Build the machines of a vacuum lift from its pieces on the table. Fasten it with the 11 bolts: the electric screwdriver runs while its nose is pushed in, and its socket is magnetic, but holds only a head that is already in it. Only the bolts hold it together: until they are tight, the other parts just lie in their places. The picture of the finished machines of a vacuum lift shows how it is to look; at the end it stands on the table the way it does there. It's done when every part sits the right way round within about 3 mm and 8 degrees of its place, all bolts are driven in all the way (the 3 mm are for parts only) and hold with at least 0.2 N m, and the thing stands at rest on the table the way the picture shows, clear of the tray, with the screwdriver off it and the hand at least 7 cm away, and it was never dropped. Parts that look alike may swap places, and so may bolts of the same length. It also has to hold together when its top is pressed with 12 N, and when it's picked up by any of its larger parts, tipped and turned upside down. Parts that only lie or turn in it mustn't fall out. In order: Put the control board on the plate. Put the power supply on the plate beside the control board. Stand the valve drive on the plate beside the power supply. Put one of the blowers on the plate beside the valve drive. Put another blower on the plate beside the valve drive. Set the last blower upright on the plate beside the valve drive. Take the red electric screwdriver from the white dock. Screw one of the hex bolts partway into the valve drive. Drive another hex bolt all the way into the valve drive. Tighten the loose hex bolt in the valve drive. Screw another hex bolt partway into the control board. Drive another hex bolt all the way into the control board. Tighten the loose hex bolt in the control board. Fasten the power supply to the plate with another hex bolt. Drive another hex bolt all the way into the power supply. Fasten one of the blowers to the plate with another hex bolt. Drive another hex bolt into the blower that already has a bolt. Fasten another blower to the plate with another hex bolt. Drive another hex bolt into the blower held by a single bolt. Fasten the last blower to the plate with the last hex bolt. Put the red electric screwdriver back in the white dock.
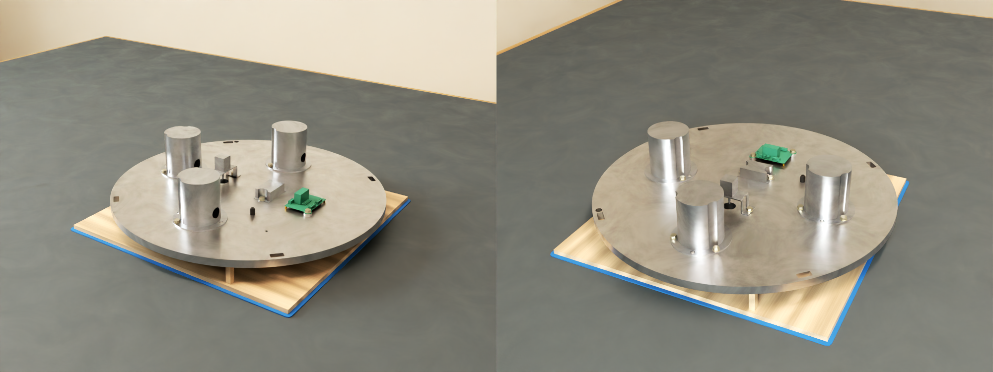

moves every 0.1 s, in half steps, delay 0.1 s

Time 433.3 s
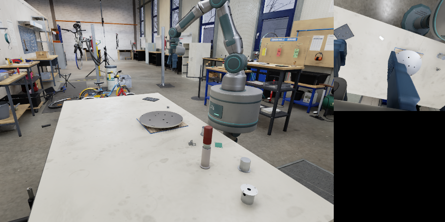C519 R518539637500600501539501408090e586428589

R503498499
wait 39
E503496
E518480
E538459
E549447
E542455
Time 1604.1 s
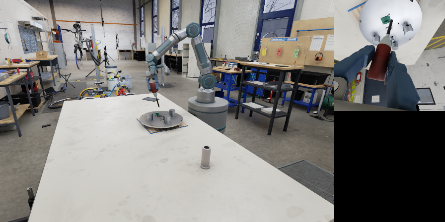C519 R485573585517577439597476497037e551469636

R517472400491458524500
R520476401491460524500
R516488411492464522500
R507508430493472517500
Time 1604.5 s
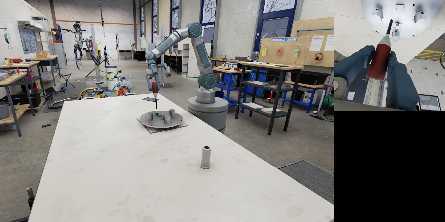C519 R489569564522578441596494528037e552470629

R495536459495484509500
R490554486
R489550500
R490536503
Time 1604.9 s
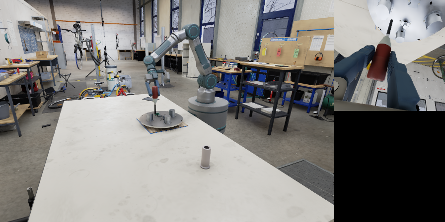C519 R488578557524578442592499538037e546473623

R496516500
hold
R502496501
hold
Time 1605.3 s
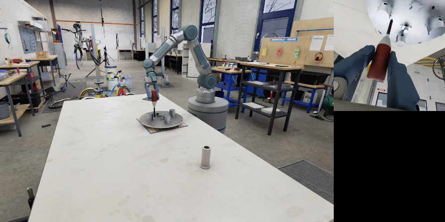C519 R487581556524578442593499538037e543475622

hold
R501496503
R501496503499500502500
hold
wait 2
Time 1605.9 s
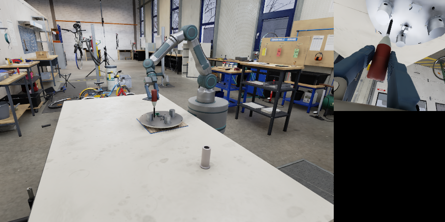C519 R487581556524578442593500538037e543475622

hold
hold
hold
hold
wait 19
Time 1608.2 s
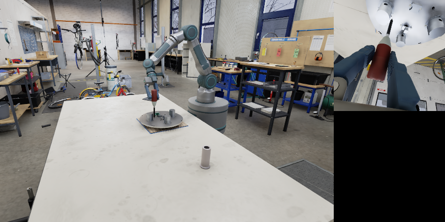C519 R487581556524578442593500538037e543475622

hold
hold
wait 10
R501498503
R499502502
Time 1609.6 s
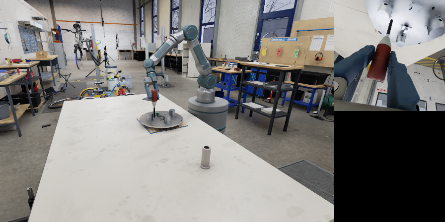C519 R487581556524578442593500538037e543475622

R495508502
R493510501
R495506502
R499502502
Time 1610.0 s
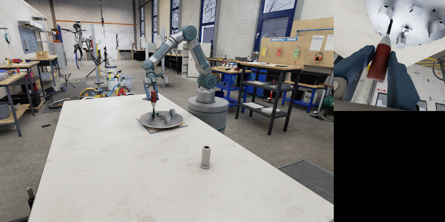C519 R486584557524578442593500538037e541476622

hold
R502498501
hold
hold
hold
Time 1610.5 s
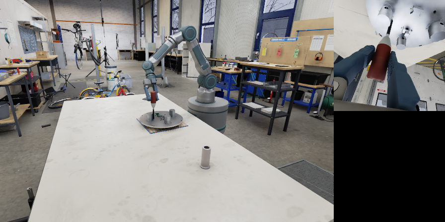C519 R485585557524578442593500538037e540476622

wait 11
R501498503
R501500503
R502500501
R500500500
R502502501
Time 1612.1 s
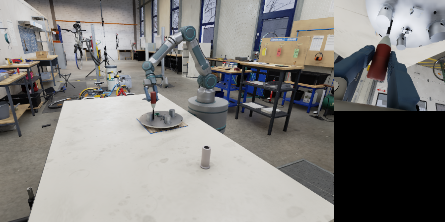C519 R485585557524578442593500538037e540476622

R504502502
R504502502
R503504503
R502506501
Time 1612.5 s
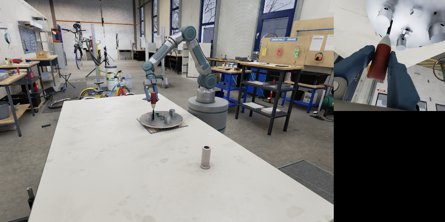C519 R485586557523578441593501538037e540476622

hold
R502504501
R502504501
hold
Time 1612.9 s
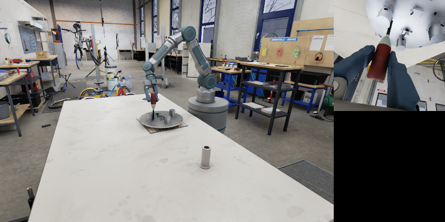C519 R485586557524577441593501538037e539477621

hold
R502504501
hold
hold
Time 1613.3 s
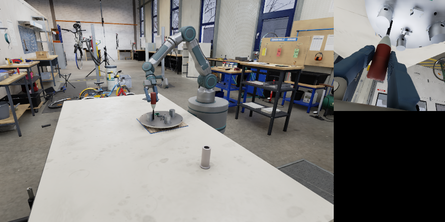C519 R485586557524577441593500538037e539477621

hold
hold
hold
hold
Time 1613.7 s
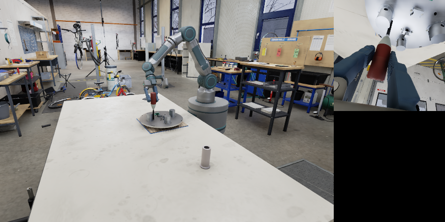C519 R485586557524577441593500538037e539477621

hold
hold
hold
hold
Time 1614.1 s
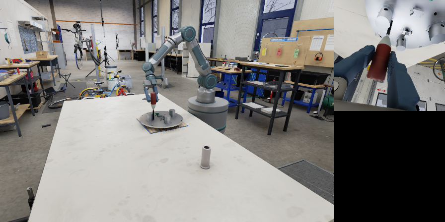C519 R485587557524577441593500538037e539477621

hold
hold
hold
hold
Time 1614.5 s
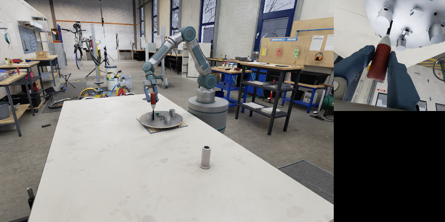C519 R485587557524577441593500538037e539477621

hold
hold
hold
R502502501
hold
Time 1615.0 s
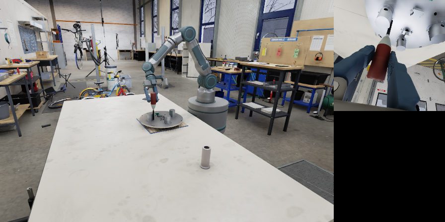C519 R485587557524577441593500538037e539477621

R502504501
hold
R502504501
R503504499
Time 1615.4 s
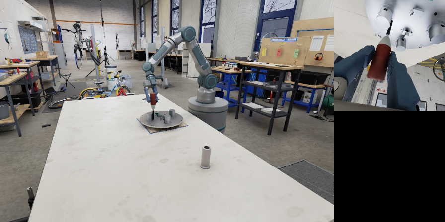C519 R485587557524577441593500538037e539477621

R504504500
R504504502
hold
R501504503
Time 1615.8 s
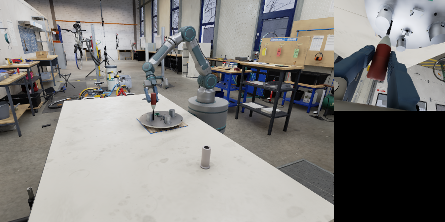C519 R485587557523577441593501538037e539477621

R502504501
hold
R503504499
hold
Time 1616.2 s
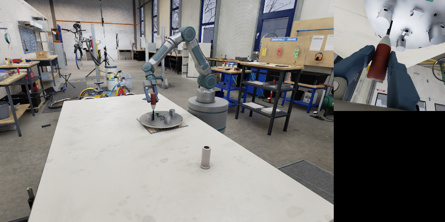C519 R485587557524577442592500539037e538477621

hold
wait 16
R504500502
R504494502
R504488502
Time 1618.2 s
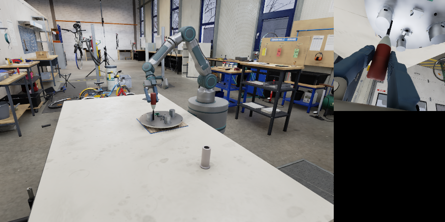C519 R485587557523577441593501538037e539477621

R501482503
R504472502
R506466500
R507476499
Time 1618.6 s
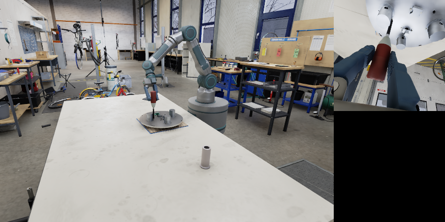C519 R486582557524578442593500538037e542475622

R504488500
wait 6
R502496501
hold
hold
hold
hold
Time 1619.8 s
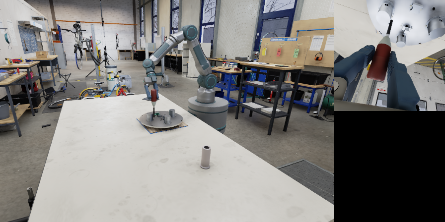C519 R486581556524578442593500538037e542475622

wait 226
R504494502
R512484507
R524470514
R541446525
R557430530
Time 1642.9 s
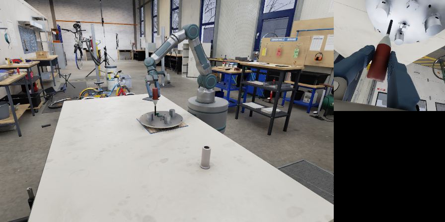C519 R490578558524578442593500538037e546473624

R567426510500498500500
R569436478500496500500
R558460442500494500500
R546482415498492499500
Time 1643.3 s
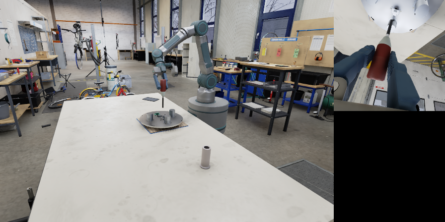C519 R503564558524578442592501539037e562467629

R541492400498492499500
R544494397498494499500
R543494399497494501500
R541494400497494501500
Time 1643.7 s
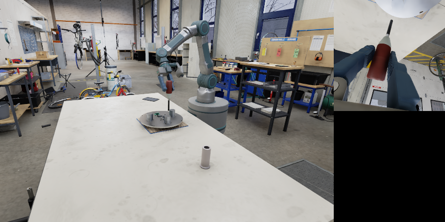C519 R512563536527578444590500544037e563467623

R538496401498494499500
R537496400498496499500
R539496399497496501500
R543494396497494501500
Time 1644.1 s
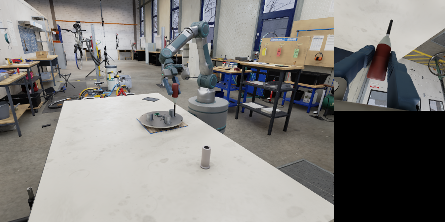C519 R520563514530578445588500547037e560470613

R542494398497494501500
R540496401497494501500
R541496404497494501500
R544496405497494501500
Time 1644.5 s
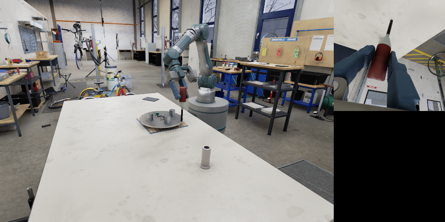C519 R529563492532578447586500551037e559475601

R545494403498494499500
R542494399498494499500
R541492398497496501500
R542492399497496501500
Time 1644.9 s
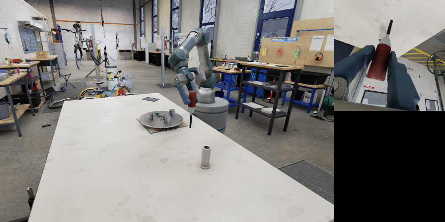C519 R539563471535579449583500555037e558482587

R539492401497494501500
R536494401497494501500
R536496403496494499500
R536498412496496499500
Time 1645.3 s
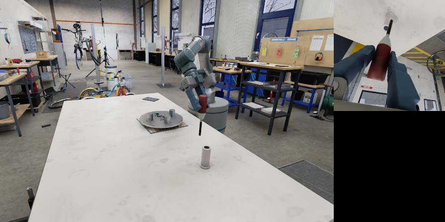C519 R547563449536579450581500559037e558495571

R526510442497498500500
R512518474
R502512494
hold
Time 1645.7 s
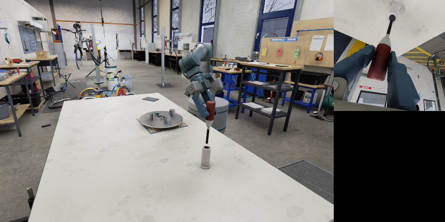C519 R551566438537578450580500560037e559507561

hold
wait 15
R502500504
R501512506
R499528504
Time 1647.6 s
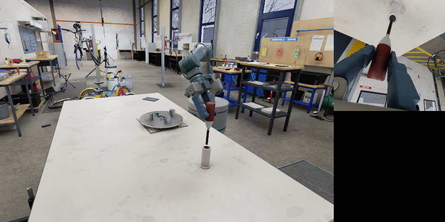C519 R551567438537578450580501560037e559507561

R499544502
R502552501
R503554502
R504556505
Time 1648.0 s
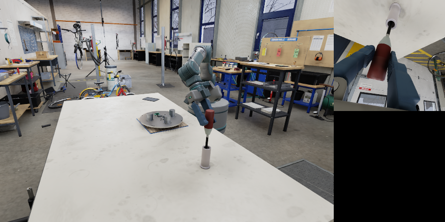C519 R551577438537578450580500560037e558509559

R502560504
R501554506
R501538506
R502520504
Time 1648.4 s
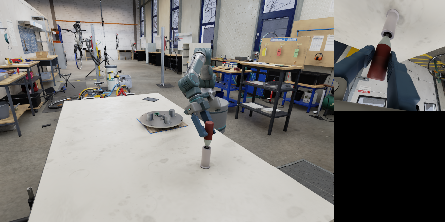C519 R552590438537578450580500560037e558512557

R502508504
R502502504
hold
hold
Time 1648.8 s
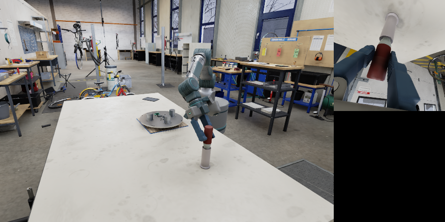C519 R551594438537578450580501560037e557513557

hold
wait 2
R503498502500498497523
hold
R502496504500500500500
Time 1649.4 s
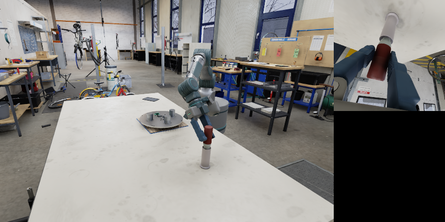C519 R551594438538578450579500561037e557513557

R502496504
hold
hold
hold
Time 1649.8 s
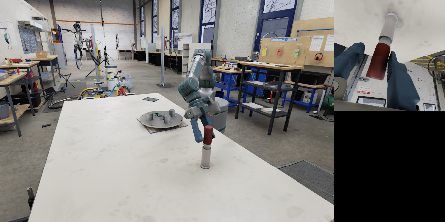C519 R552594438538578450580501561060e557513557

R508496506
R511492511
R504482518
R493470525
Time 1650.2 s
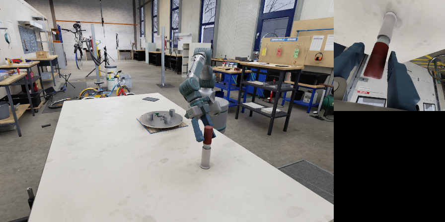C519 R553593439538578450580501561060e558512557

R480456533
R472444536
R468440536
R473446532
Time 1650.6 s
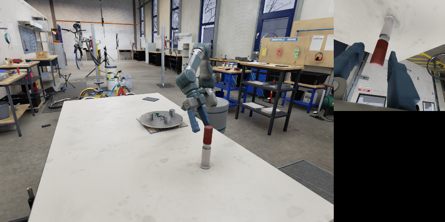C519 R548584446537578449580501560060e557505563

R483458525
R493472520
R499486512
hold
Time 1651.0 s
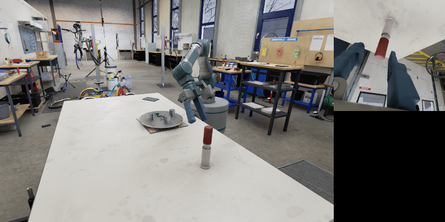C519 R545576450538578450580501561060e556500567

hold
hold
hold
hold
